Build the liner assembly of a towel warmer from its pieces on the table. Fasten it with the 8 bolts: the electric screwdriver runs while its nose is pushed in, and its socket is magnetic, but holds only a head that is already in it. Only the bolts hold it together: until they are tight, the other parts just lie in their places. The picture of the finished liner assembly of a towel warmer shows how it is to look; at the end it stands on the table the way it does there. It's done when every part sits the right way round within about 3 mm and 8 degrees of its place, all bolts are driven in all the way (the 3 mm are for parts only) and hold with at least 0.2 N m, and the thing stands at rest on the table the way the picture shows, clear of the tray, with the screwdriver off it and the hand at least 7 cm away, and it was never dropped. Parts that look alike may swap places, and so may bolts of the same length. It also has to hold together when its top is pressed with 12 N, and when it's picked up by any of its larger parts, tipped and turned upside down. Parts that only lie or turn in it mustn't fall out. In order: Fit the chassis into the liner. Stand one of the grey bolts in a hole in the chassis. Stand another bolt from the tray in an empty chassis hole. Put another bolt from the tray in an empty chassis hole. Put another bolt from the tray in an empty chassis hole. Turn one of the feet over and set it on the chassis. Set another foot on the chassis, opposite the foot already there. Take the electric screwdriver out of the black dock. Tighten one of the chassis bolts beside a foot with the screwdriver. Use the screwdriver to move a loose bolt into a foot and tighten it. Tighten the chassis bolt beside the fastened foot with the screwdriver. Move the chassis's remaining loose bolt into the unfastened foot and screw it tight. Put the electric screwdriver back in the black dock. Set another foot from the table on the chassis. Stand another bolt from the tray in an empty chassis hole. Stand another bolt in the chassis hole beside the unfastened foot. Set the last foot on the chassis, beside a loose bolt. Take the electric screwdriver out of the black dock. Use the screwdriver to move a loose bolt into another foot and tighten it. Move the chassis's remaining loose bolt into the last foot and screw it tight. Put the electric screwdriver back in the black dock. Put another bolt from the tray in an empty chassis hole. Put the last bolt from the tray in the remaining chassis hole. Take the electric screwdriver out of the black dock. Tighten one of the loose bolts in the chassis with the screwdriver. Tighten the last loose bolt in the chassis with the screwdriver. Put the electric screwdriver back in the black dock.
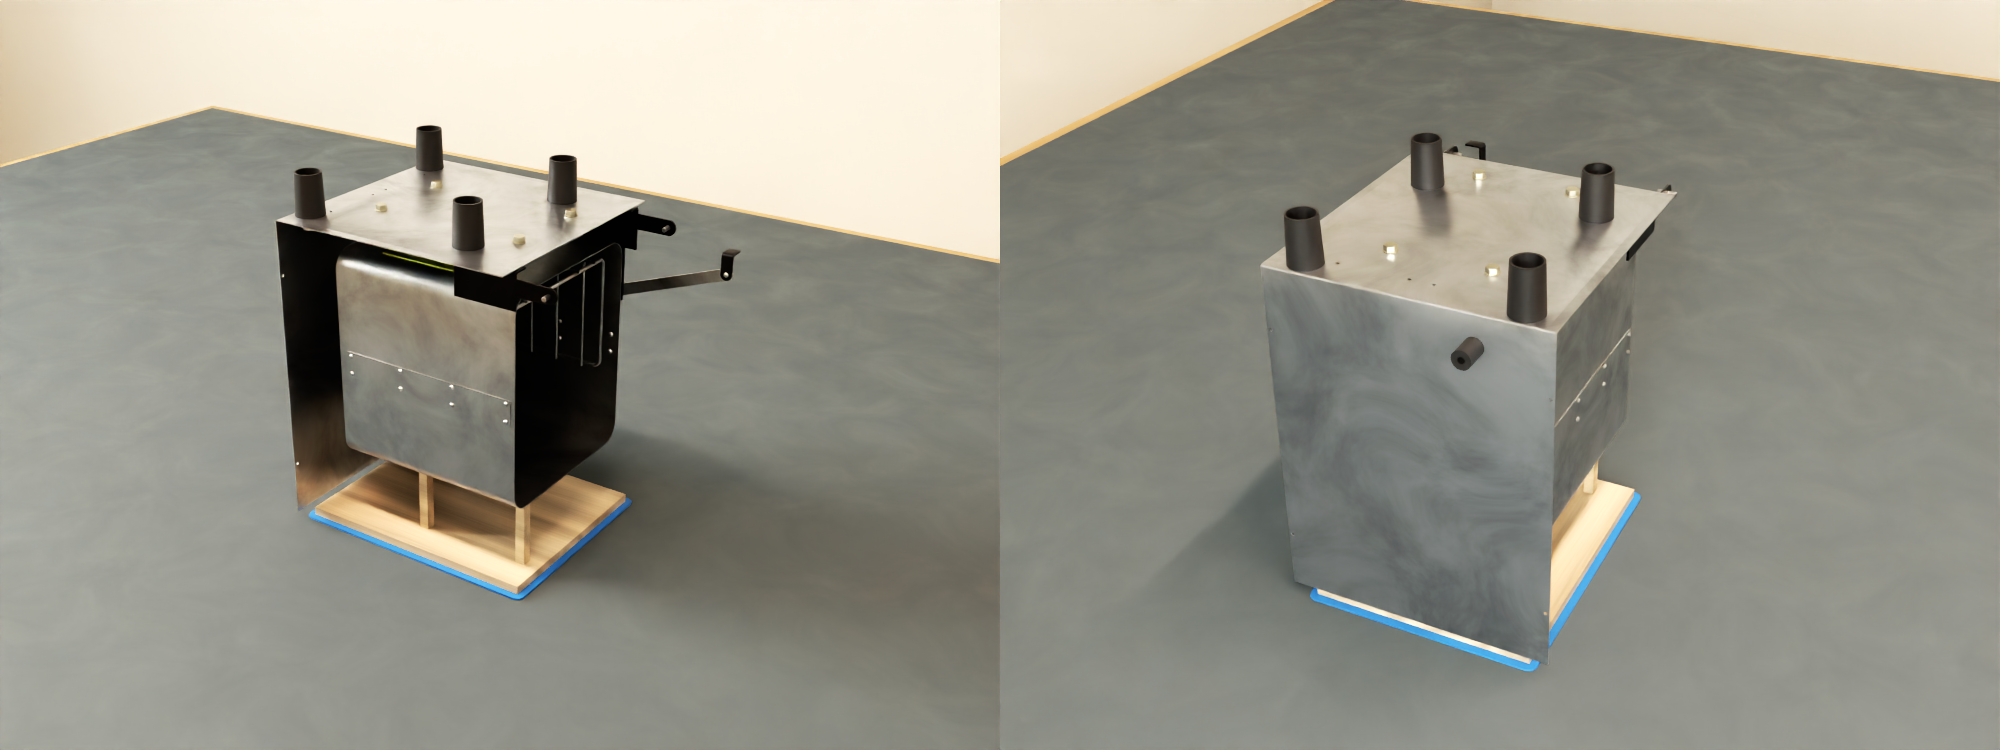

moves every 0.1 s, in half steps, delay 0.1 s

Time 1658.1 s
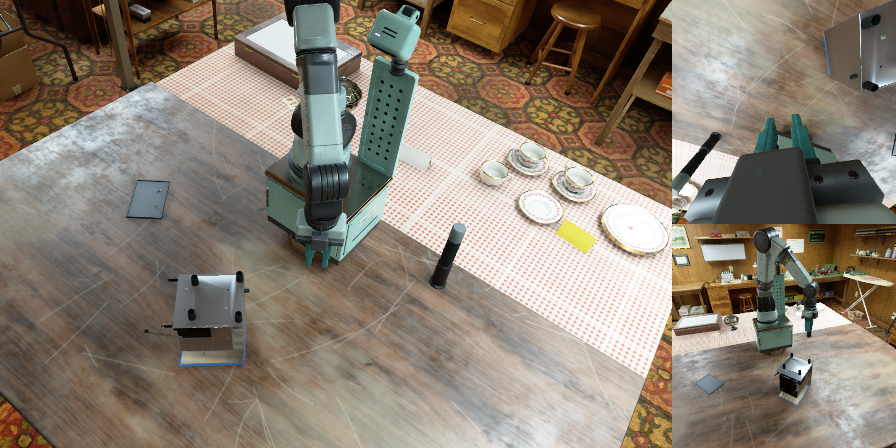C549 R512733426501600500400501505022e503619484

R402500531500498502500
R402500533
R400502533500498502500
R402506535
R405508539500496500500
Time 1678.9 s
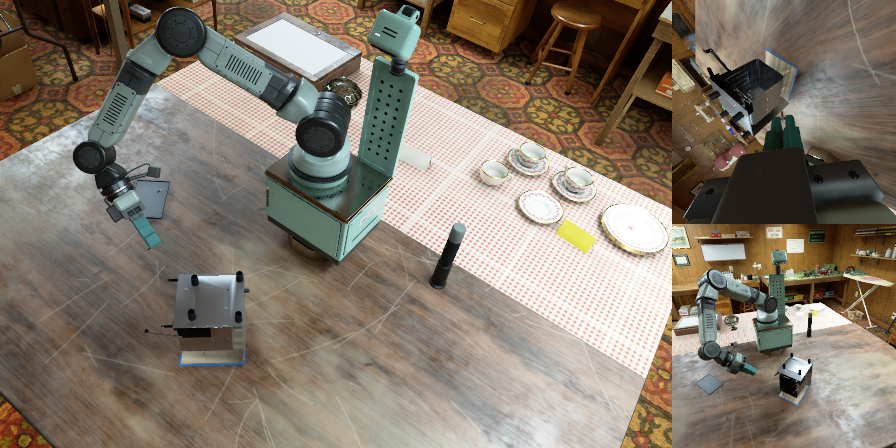C549 R426755443560565454477569569006e435662509

R548472414531524441500
R548476416536520442500e486534431
R548478418538514444500
R547480422540510445500
R546482426541508449500
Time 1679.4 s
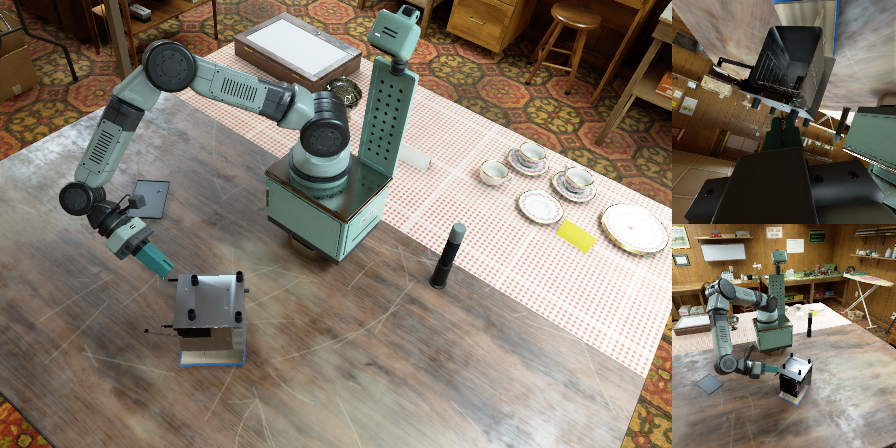C549 R439748420581542460523540589006e432671489

R541486435536504456500
R531492449529502465500
R521508464521502477500
R511522480512502488500
R505522493
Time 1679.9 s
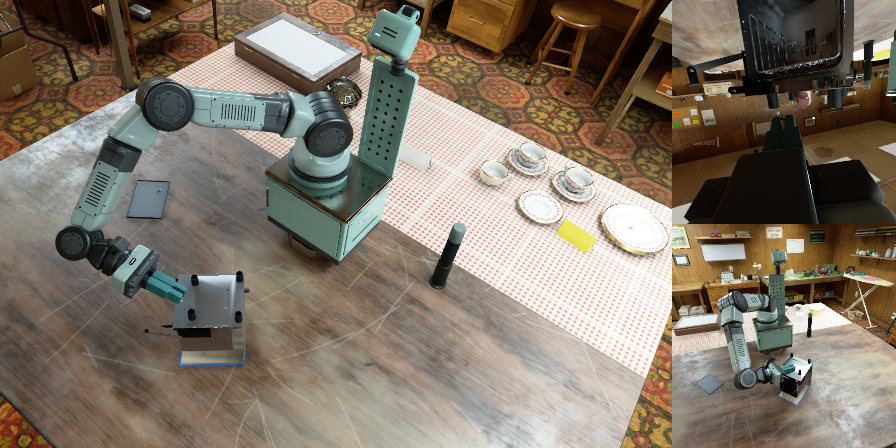C549 R448746407591525467533506594006e432680477

R502514498
R500506500500500500500
hold
hold
hold
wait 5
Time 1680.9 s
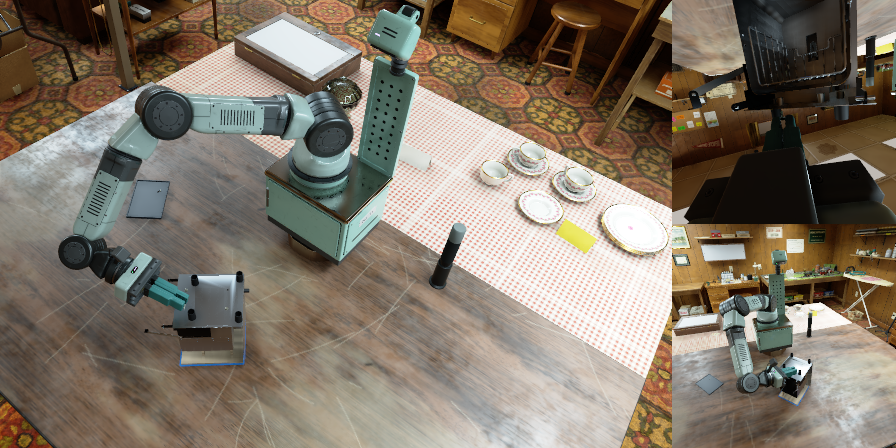C549 R448749406591524467534503594006e432683476

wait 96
R500502500
R498506500500500498500
R498510502498500498500
R500508502
R500506500
R500504500
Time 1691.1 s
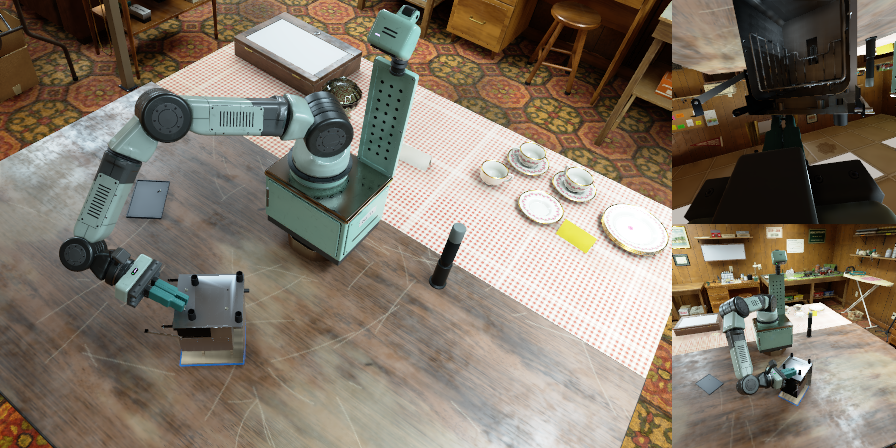C549 R448751406591523466534504594006e431684476

hold
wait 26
R500502500
R500504500500500502500
R500504500
R500504500
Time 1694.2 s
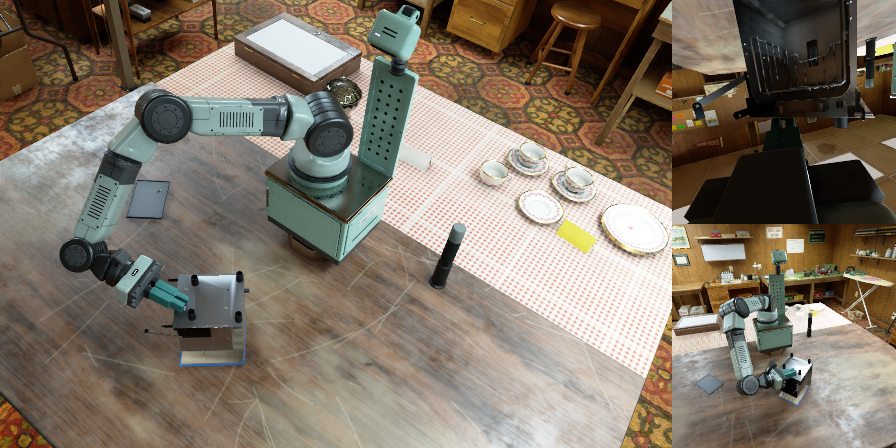C549 R448752406591524466534504594006e431685475

R500504500
hold
hold
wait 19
R502500500500500502500
hold
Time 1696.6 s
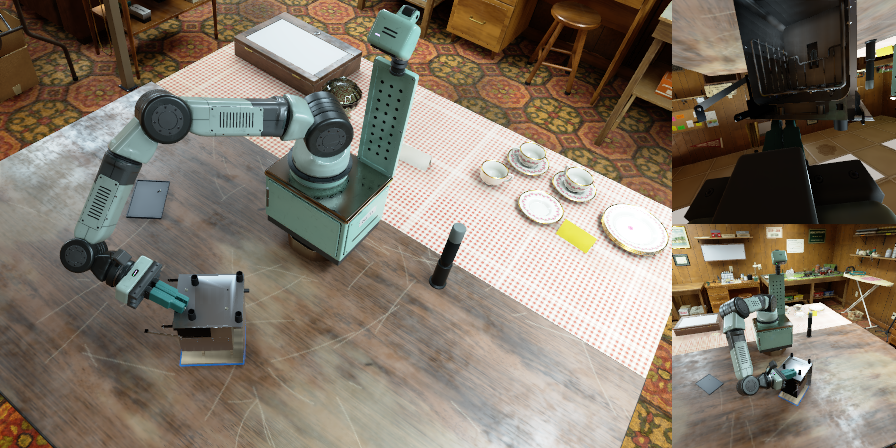C549 R448752406591524466534504594006e431685475

hold
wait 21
R500500500500500498500
hold
R500502500500500500509
hold
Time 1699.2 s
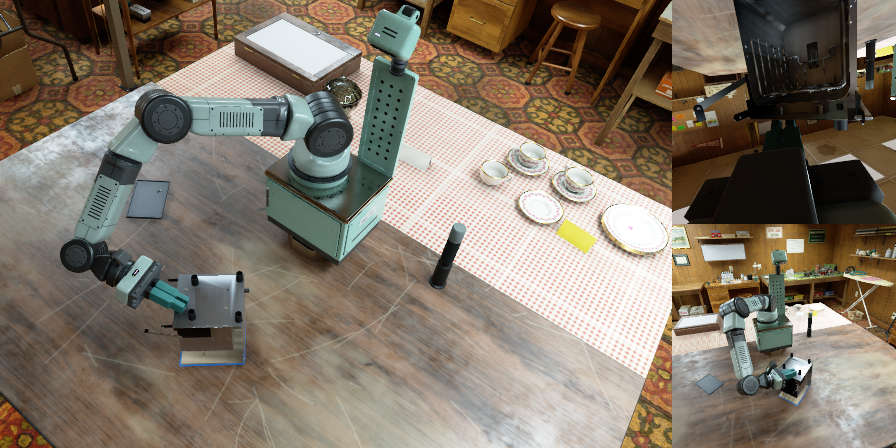C549 R448752406591524466534504594006e431685475

R500500500500500500514
R500500500500500500503
hold
hold
hold
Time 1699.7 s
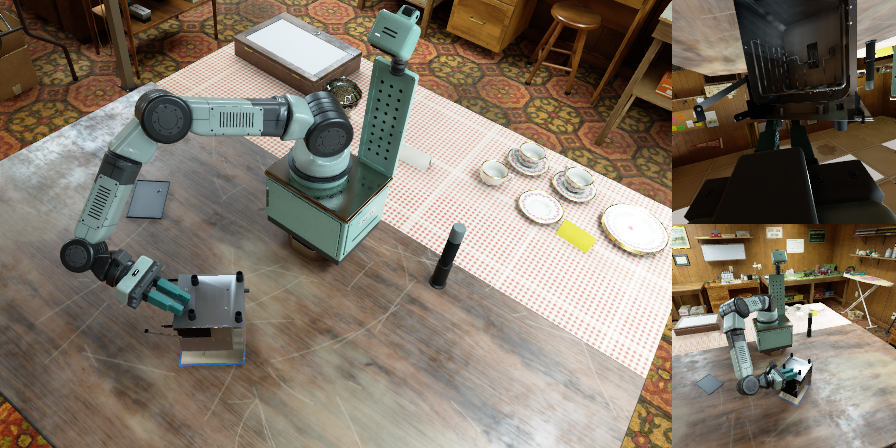C549 R448752406591524466534504594013e431685475

hold
R500500500500500500507
hold
hold
hold
hold
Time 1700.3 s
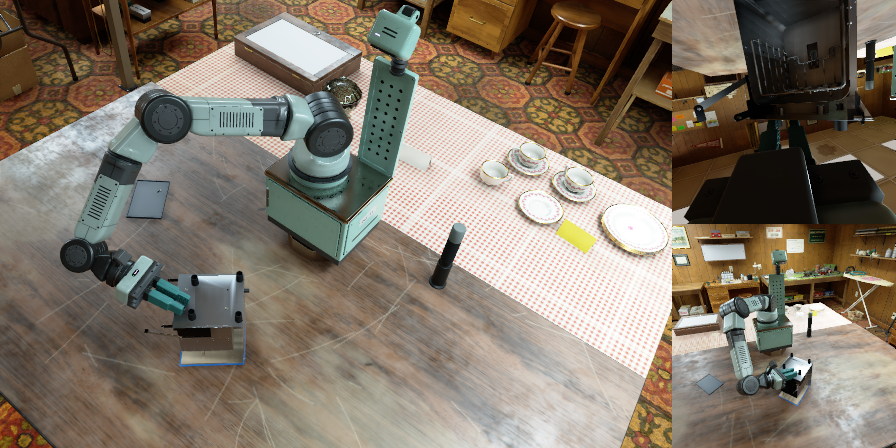C549 R448752406591524466534504594016e431685475

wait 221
R498492500
R494480503
R485470506
R475462510500500500506
R471464521499500504500
R469476533496500511500
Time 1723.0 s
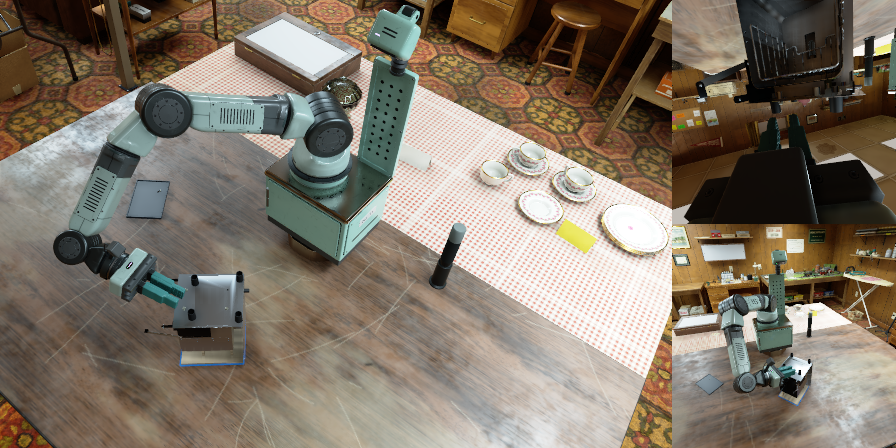C549 R445746407591524466534504594018e432681477

R465494550493502521500
R463510564490504530500
R457516579487504534500e502456566
R456520585486502539500
R457522587488500540500
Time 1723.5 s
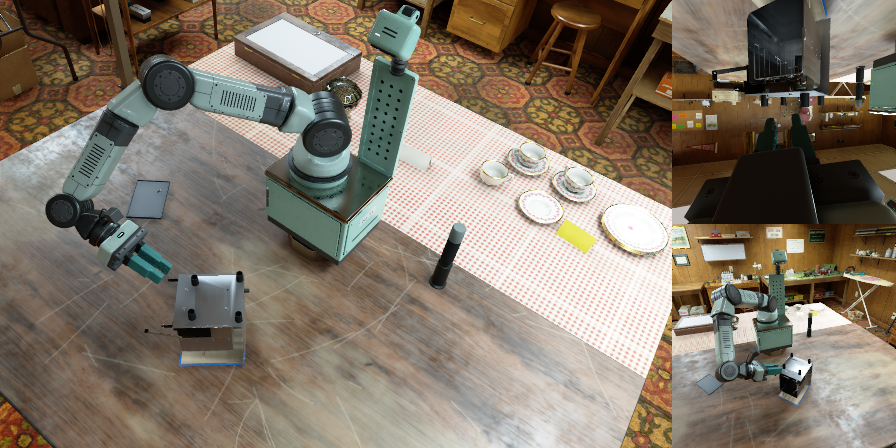C549 R435745422583540461534519592022e432671489

R457524589490498540500
R459526589494496537500
R459530593495494537500
R464532596497492537500
R470532594501492534500
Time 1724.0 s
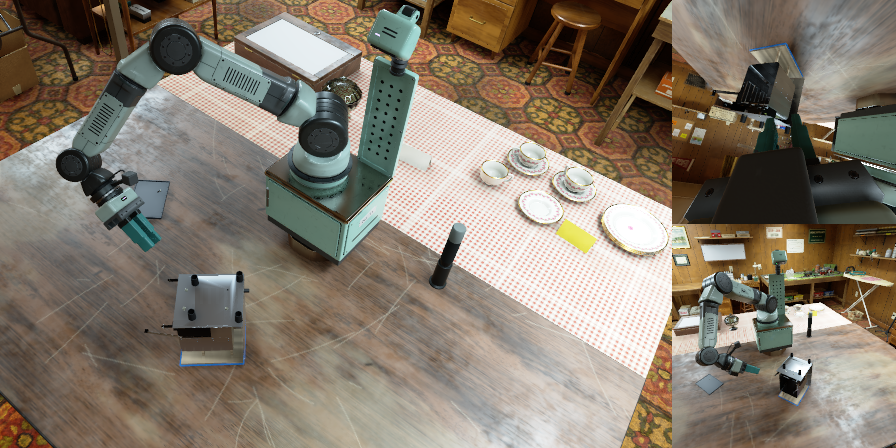C549 R423752447565563458521539590022e435661505

R470536594503490534500
R472538593505488532500
R474540597508486529500
R476540595510486529500e511492535
R476542597510486527500
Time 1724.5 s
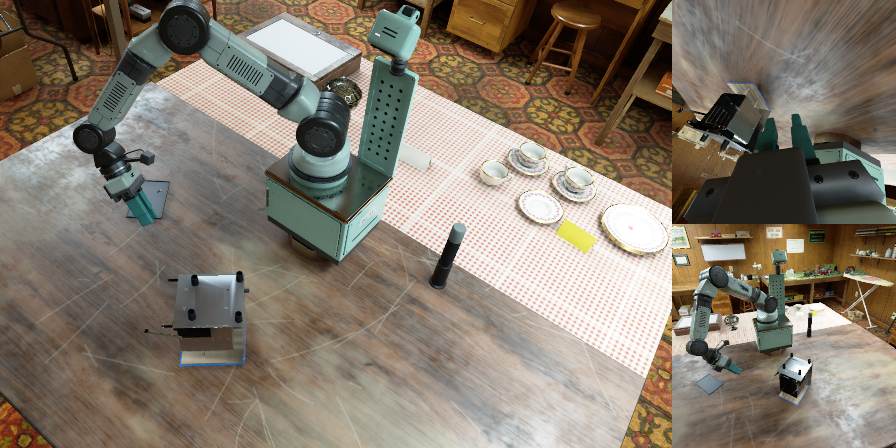C549 R414762472547581465499540592022e439656515

R478542596512484525500
R481542592513482522500
R484544593515482520500
R488546593517480516500
R488550595518478513500
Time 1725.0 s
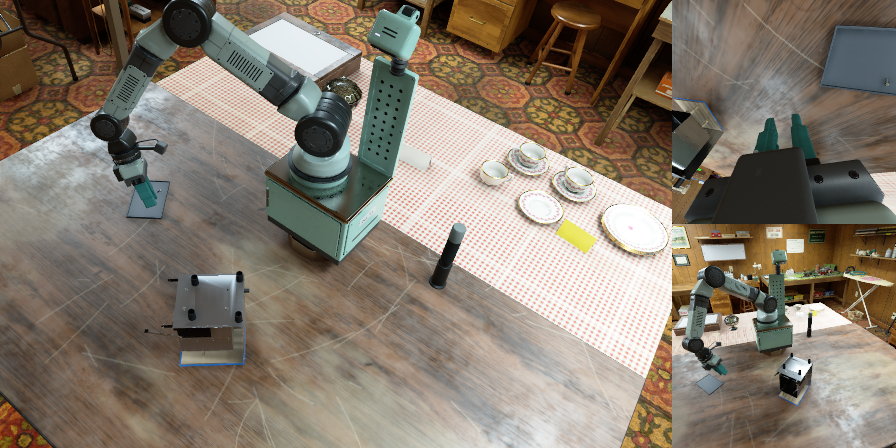C549 R408774498531593480477527593022e440656522

R488550593518478511500
R491548590520480509500
R494546584519480507500
R497542573517482506500
R499534559514486502500
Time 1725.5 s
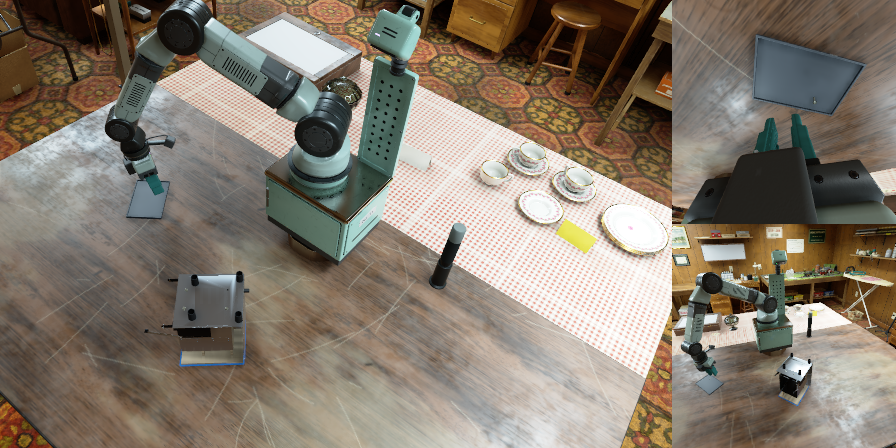C549 R405788523523597502456509590022e436662524

R497526547510488502500
R499516531507492503500
R501508518504496501500
R501504506
R500502502502500500500
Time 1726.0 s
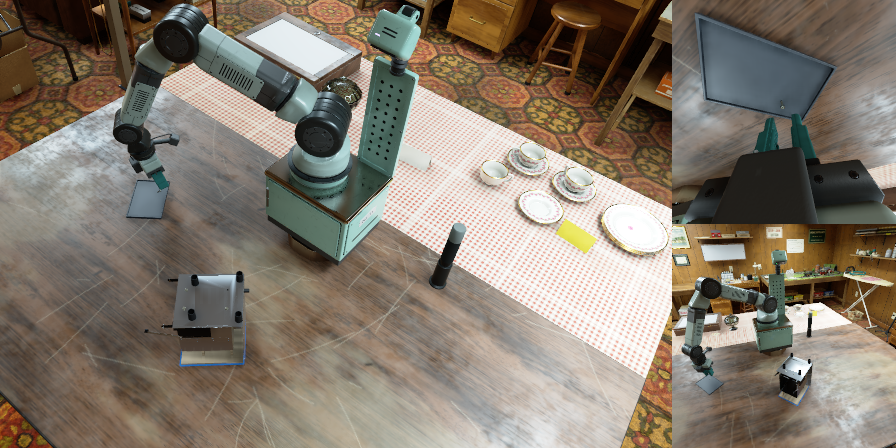C549 R405794535520597512448501585022e434667524

hold
hold
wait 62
R500500500500500500489
R500506500
R500514500
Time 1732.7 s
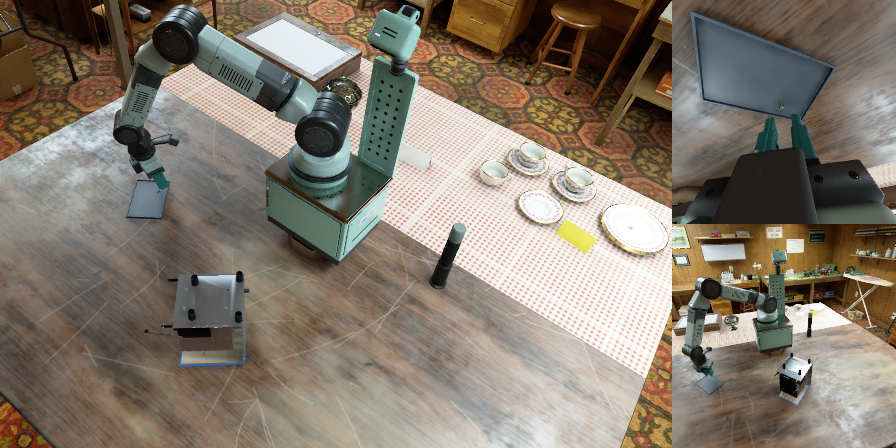C549 R405794535521597513448500585022e434667523

R502520500
R502522500
R500518500
R500512500
R500506500
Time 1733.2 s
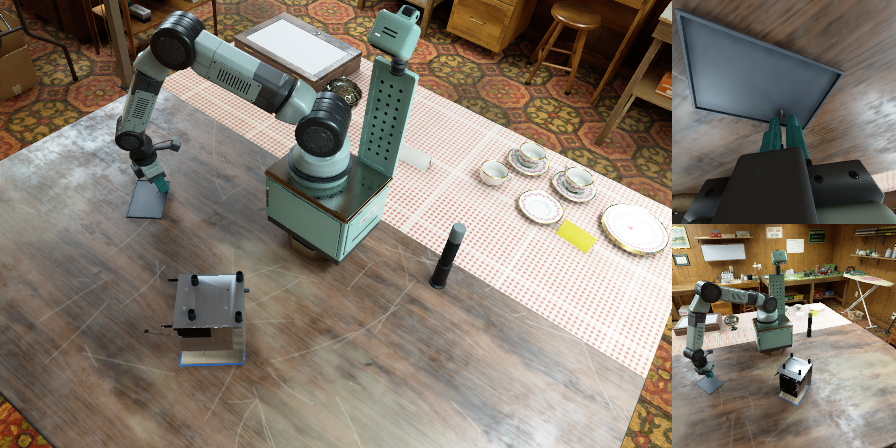C549 R405799535521597513448500585011e432671523

hold
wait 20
R500500498500502500500
hold
hold
hold
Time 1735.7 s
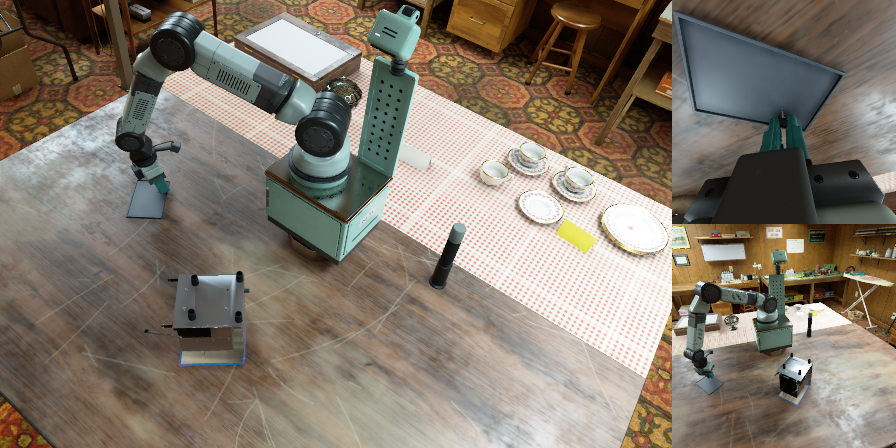C549 R405800535521597513449500586011e432671523

hold
hold
hold
hold
hold
hold
hold
hold
hold
hold
hold
hold
hold
hold
hold
hold
hold
hold
hold
R500500500500500500489
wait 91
R500490500
R500476500
R503462491498504502500
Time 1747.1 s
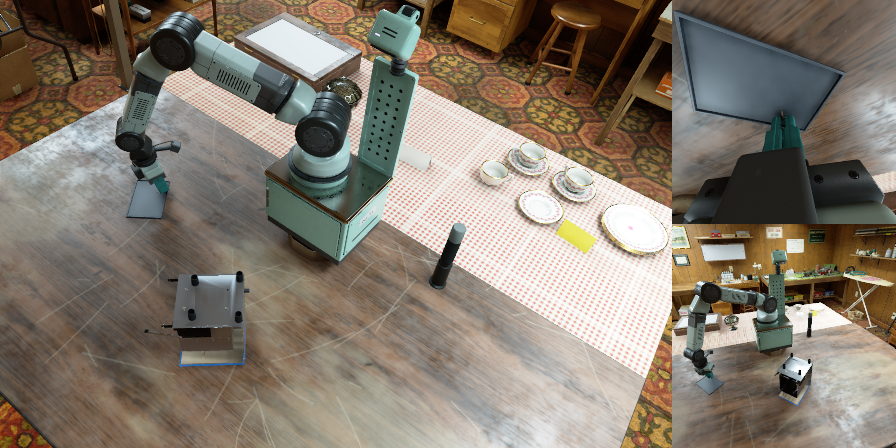C549 R405799535521597513449500586006e432670523

R505456481494508503500
R506454463489516506500
R511460440483524511500
R516460421478532513500
R520458406472538514500
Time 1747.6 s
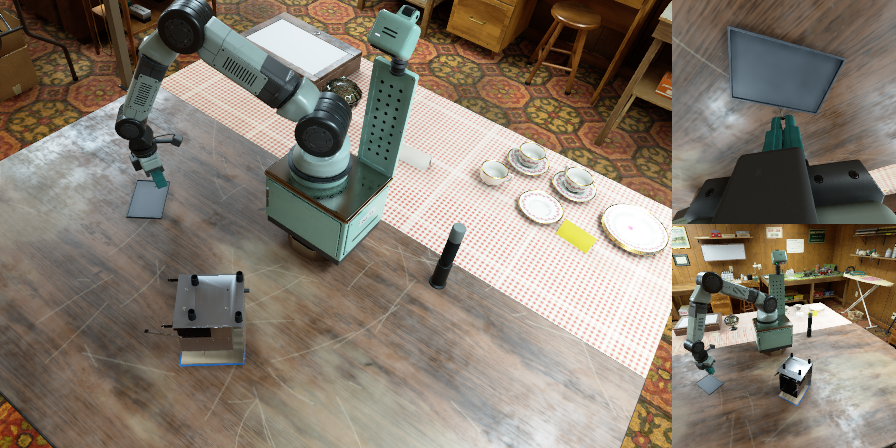C549 R407788526516599503459504591006e438659524

R520458402469540511500
R520458402469540507500
R524458401466538503500
R529456400463538497500
R534456402462536490500
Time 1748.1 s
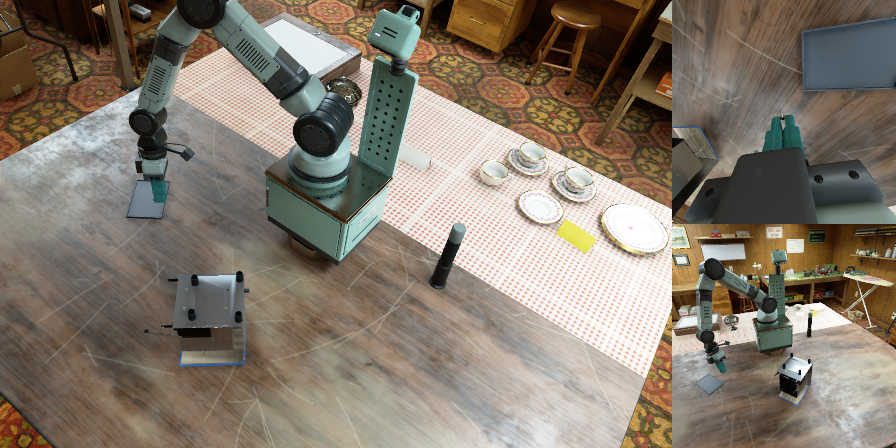C549 R413776500503596472492528596006e448649531

R536458402461532484500
R542460403462530477500
R546460404462528473500e504530556
R551462407461524469500
R555462407460520464500
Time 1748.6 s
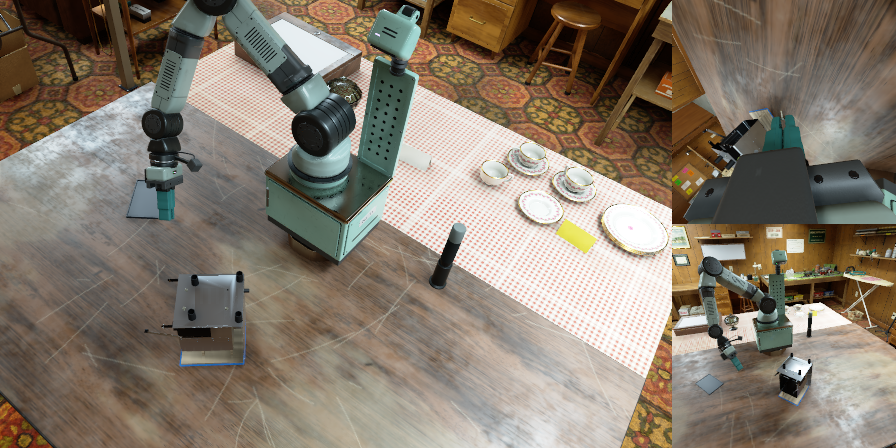C549 R426764472506578438531557576006e452653546

R555462409463518459500
R555460411465516457500
R561462410466512450500
R562466416470506448500
R566468417475502443500
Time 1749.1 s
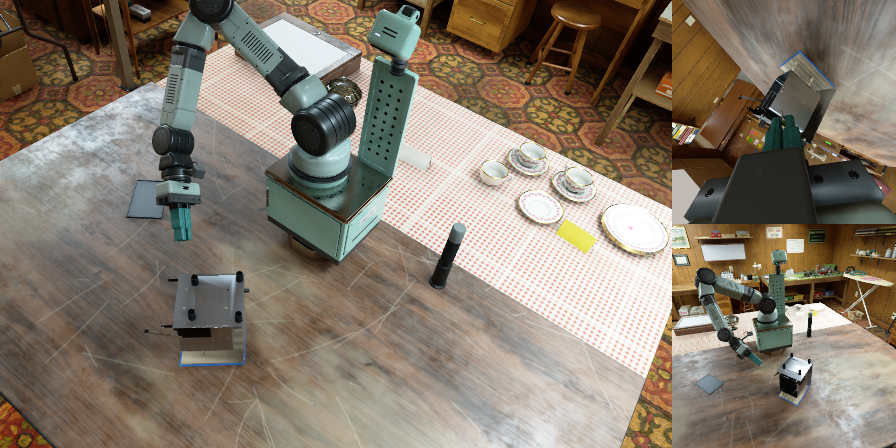C549 R440755450521553418562558553006e447665551

R571470419479498439500
R570474425481492438500
R568474429483488438500
R561478436487486443500
R553486448491488453500
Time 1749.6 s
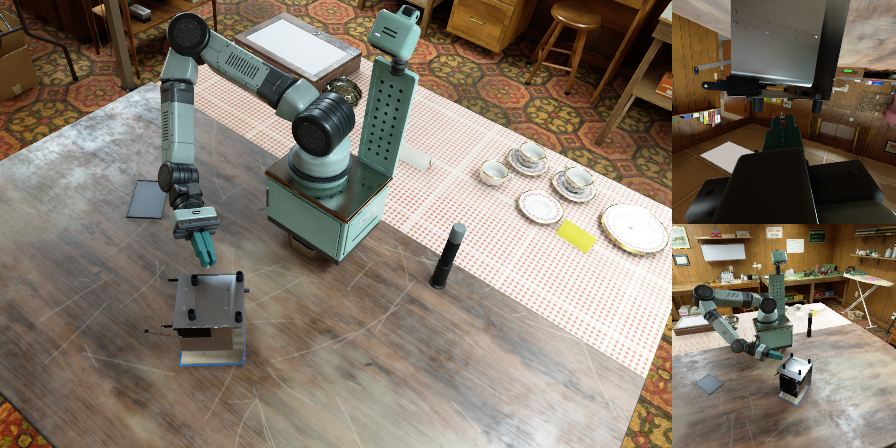C549 R459747429545518412585524548006e433684542

R535502464493492467500e475564465
R521520479495494481500
R509522491499498492500
R504516497
R500508500500500500500
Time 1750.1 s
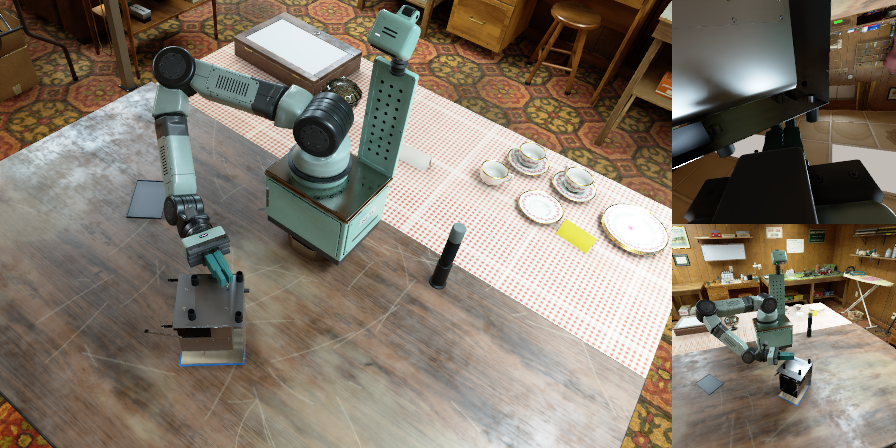C549 R468748420554499416584503554006e427698533

hold
hold
hold
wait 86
R498506500
R498512502498500500500
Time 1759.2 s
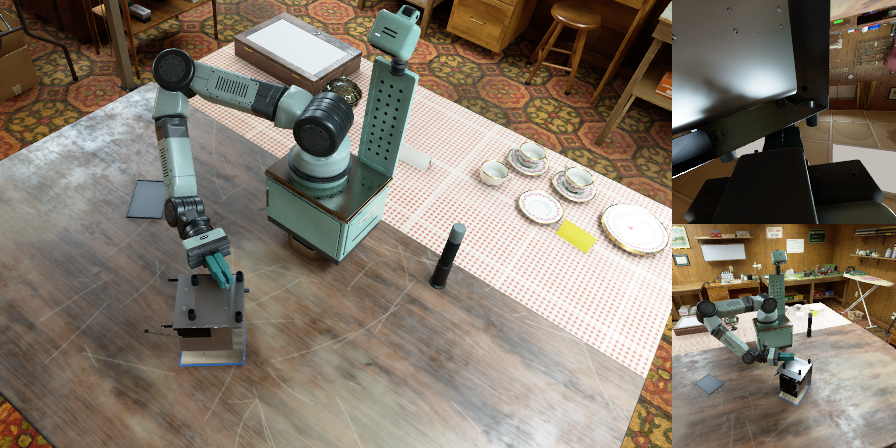C549 R468749420554499416584503554006e427699533

R500512502
R500508500
R500504500
hold
hold
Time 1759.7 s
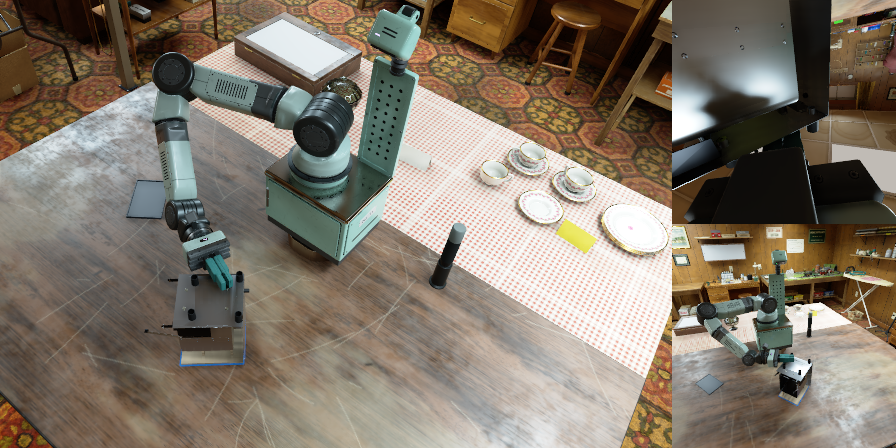C549 R468751420554499416584503554006e427701532

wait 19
R500502500502500500500
R500504500
R500504500
R500504500
hold
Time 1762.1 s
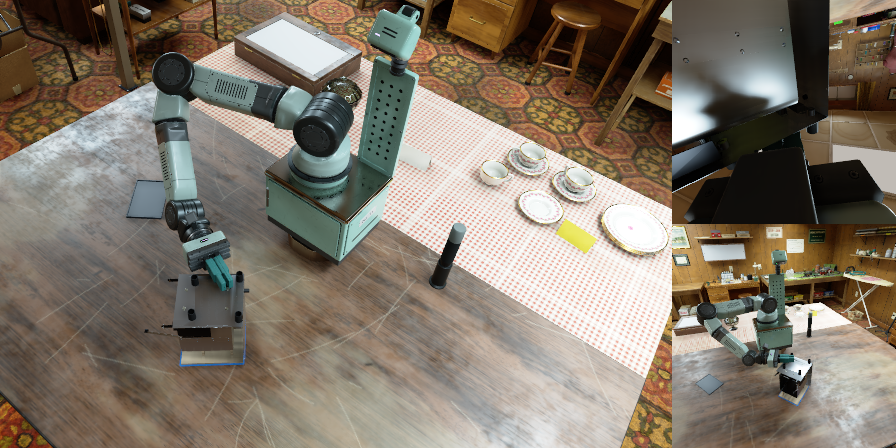C549 R468752420554499416584502554006e427701532

hold
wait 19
R498502500502500500500
R498502500502500498500
hold
R498502500
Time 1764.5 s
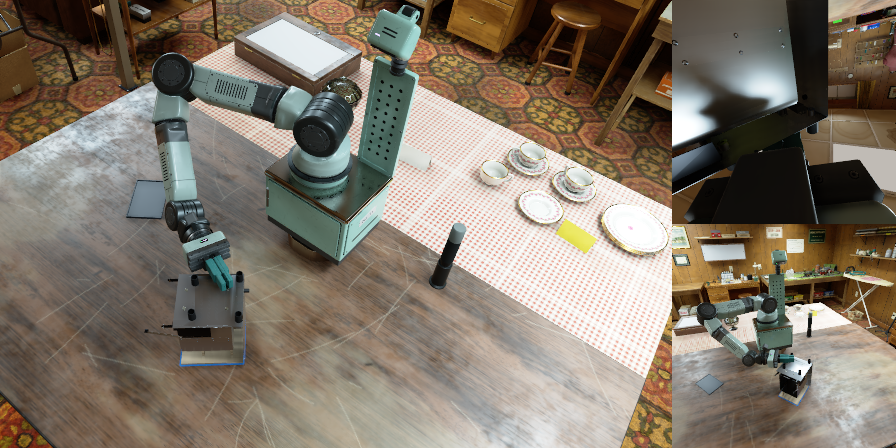C549 R468752420554499416584501554006e427701532

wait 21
R498502500500500502500
hold
R498502500500500502509
hold
R498502498500502502514
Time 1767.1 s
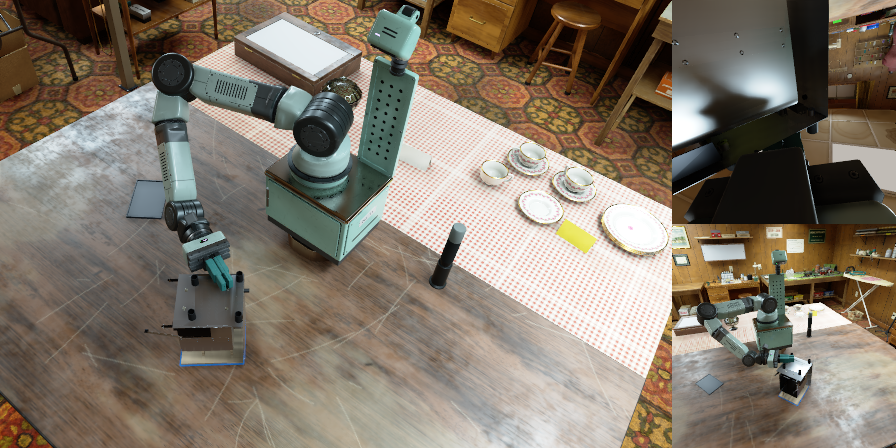C549 R468752420554499416584502554006e427701532

R498502500500502502504
hold
R500500500
R500500500500500500506
hold
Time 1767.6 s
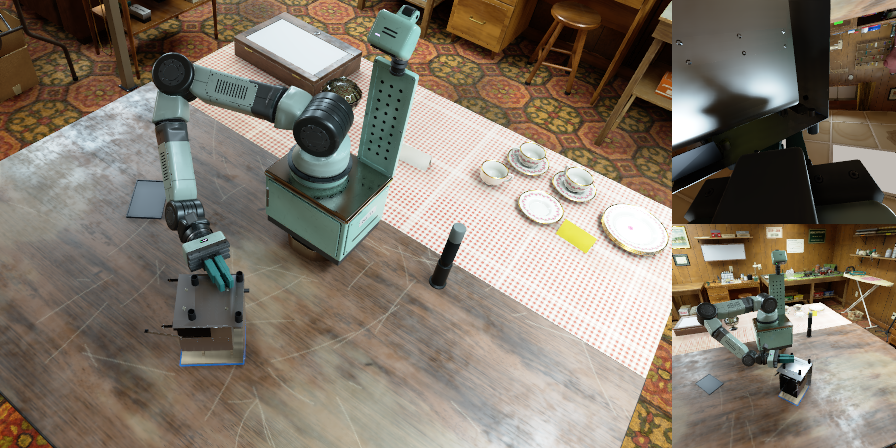C549 R468752420553499415584503553010e427701532

hold
hold
hold
hold
hold
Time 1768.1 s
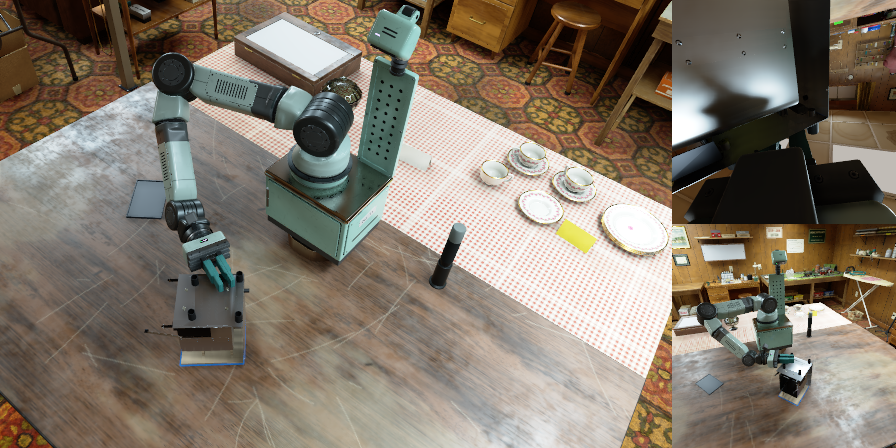C549 R468752420554499416584503554016e427701532

hold
hold
hold
hold
hold
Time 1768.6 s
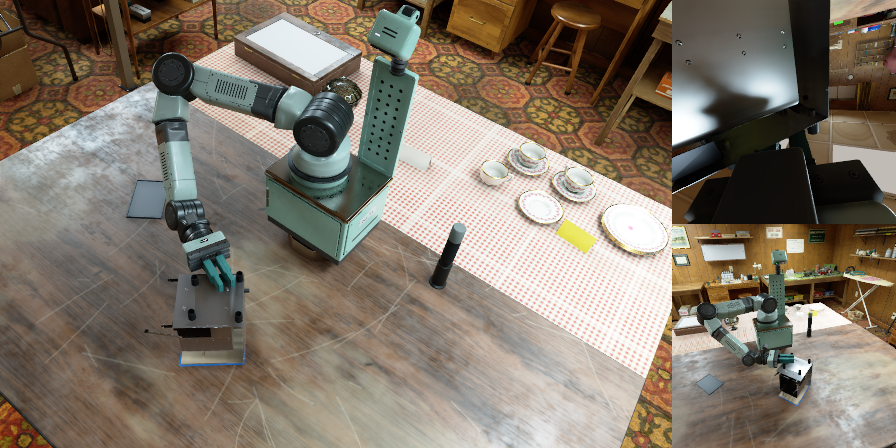C549 R468752420554499416584503554016e427701532

hold
hold
hold
hold
hold
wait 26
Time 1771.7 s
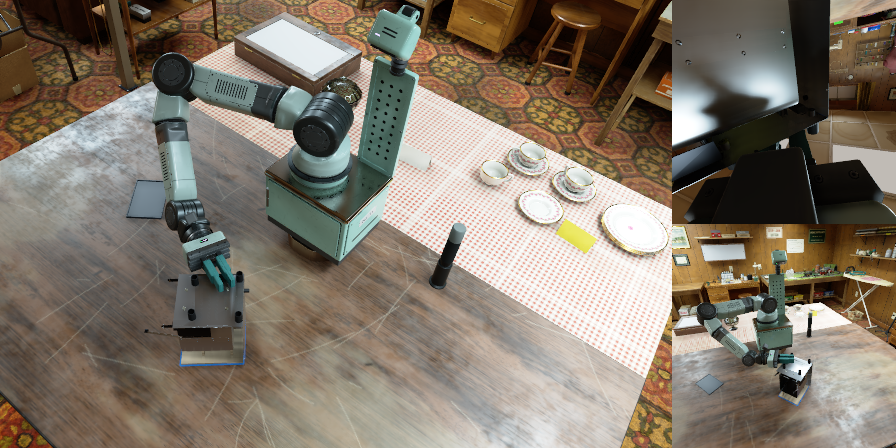C549 R468752420554499416584503554016e427701532

hold
hold
hold
hold
hold
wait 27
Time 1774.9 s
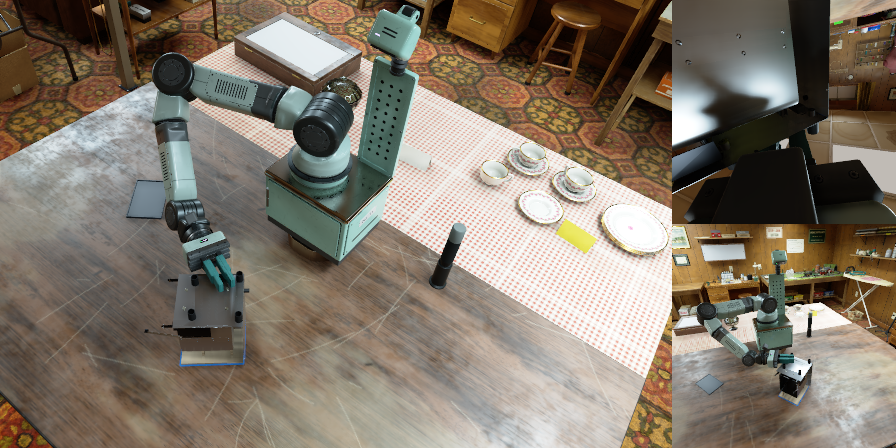C549 R468752420554499416584503554016e427701532

hold
hold
hold
hold
hold
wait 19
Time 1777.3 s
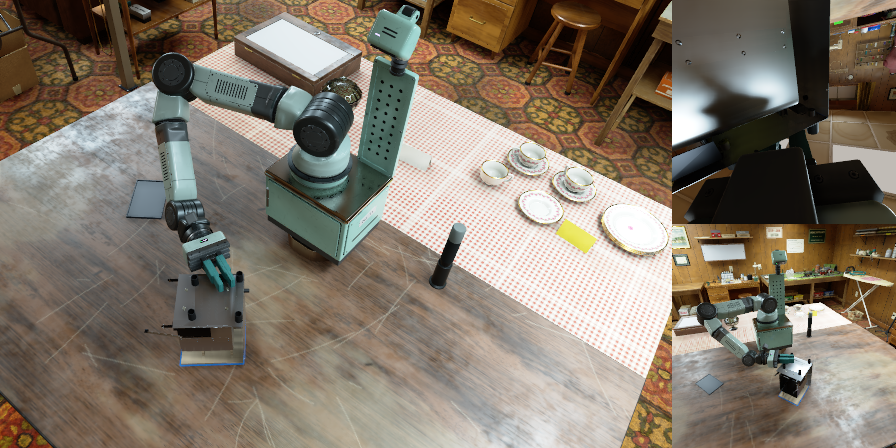C549 R468752420554499416584503554016e427701532

hold
hold
hold
hold
hold
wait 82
